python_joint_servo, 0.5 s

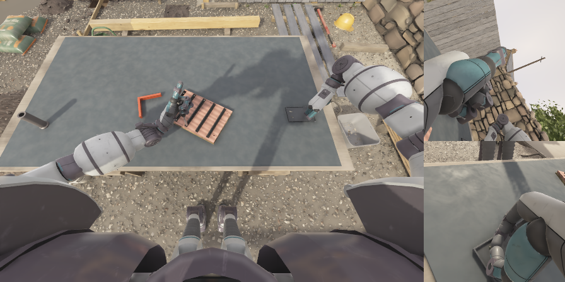R joints 56 53 -52 62 92 -101 -120, 564 -535 14, -13 -12 -98, -58 81 -3, 0, tips 24 49 133, 28 65 135, 9 56 78. L joints 29 54 -59 108 30 38 109, 490 62 220, -12 -94 32, -99 10 -8, 0, tips 84 -118 98, 31 -45 82, 7 -42 72. Torso joints 534. Base. Head 0 68. Camera 129 0 725, 38 0 -93, 0 -100 0
right.servo_j([0.974, 0.923, -0.910, 1.080, 1.611, -1.765, -2.102])
right.gripper.move(0.000)
right.move_thumb(0.024, 0.049, 0.133)
right.move_index(0.028, 0.065, 0.135)
right.move_middle(0.009, 0.056, 0.078)
left.servo_j([0.513, 0.934, -1.035, 1.889, 0.522, 0.656, 1.895])
left.gripper.move(0.000)
left.move_thumb(0.084, -0.118, 0.098)
left.move_index(0.031, -0.045, 0.082)
left.move_middle(0.007, -0.042, 0.072)
torso.move(0.534)
base.move(0.000, 0.000, 0.000)
head.move(0.002, 1.185)

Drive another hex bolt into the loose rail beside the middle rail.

right.servo_j([0.980, 0.930, -0.904, 1.094, 1.620, -1.783, -2.078])
right.move_thumb(0.024, 0.052, 0.132)
right.move_index(0.028, 0.063, 0.134)
left.servo_j([0.516, 0.944, -1.029, 1.907, 0.525, 0.642, 1.893])
left.move_thumb(0.083, -0.118, 0.098)
left.move_index(0.032, -0.046, 0.077)
left.move_middle(0.007, -0.046, 0.070)
